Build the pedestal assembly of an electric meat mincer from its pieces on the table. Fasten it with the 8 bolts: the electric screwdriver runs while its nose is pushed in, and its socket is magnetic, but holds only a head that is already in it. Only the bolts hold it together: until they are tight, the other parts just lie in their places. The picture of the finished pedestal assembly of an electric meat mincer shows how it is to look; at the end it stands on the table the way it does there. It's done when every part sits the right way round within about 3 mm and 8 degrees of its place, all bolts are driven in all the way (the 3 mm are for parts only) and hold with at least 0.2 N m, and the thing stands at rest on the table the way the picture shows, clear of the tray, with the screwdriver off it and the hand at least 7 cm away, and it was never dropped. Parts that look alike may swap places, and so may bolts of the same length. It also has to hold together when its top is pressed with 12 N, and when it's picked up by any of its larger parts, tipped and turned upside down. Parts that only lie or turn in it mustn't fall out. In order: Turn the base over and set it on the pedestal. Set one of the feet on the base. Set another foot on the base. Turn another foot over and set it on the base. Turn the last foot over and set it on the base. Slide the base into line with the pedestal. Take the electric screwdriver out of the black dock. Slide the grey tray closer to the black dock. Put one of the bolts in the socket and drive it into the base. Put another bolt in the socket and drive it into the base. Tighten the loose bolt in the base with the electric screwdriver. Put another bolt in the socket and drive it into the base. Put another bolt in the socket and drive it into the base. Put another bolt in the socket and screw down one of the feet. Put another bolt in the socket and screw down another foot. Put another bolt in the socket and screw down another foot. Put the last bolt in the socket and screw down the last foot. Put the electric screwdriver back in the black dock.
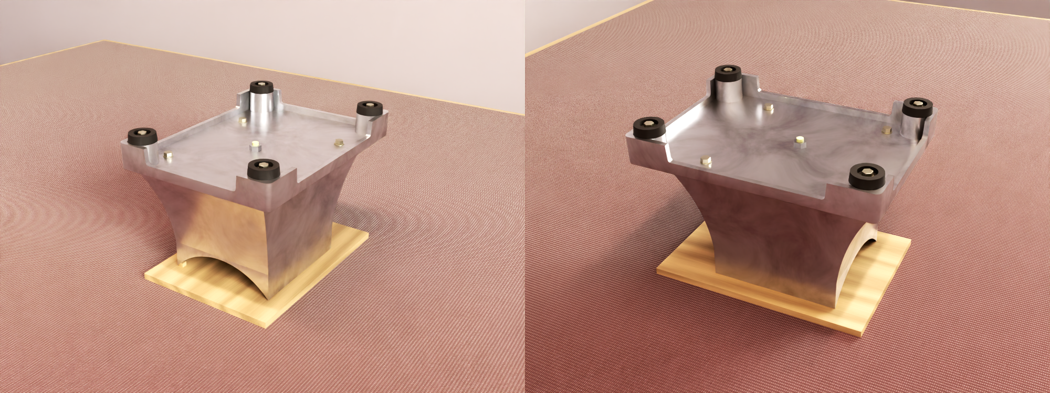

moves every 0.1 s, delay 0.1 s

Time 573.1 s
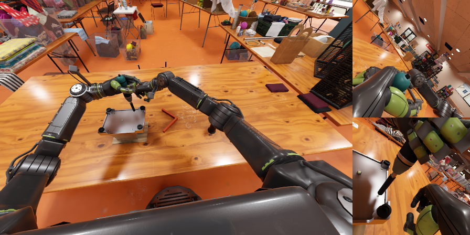C552 R451617376476597509410474536004t518533607i518561608m507544574r490541566l478540560e543583316 L457576351593500463463502407020t515478624i515429625m506456574r490463571l478467568e395594273 E492552

hold
L502498499
L503499500
Lt500500501m500500498
hold
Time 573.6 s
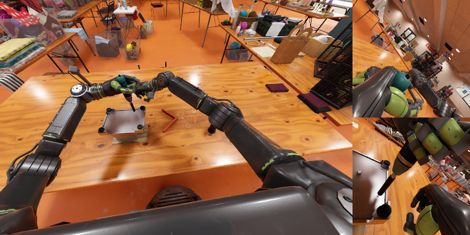C552 R451617376476597509410474536004t518533607i518561608m507544574r490541566l478540560e543583316 L457576351593499463463502407020t515478624i515429625m507456574r490463571l478467568e395594273 E492552

L501499499t501500500m499500498
Lt501499500
hold
hold
hold
Lt500499499r500495489
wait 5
L501499499
L501500500
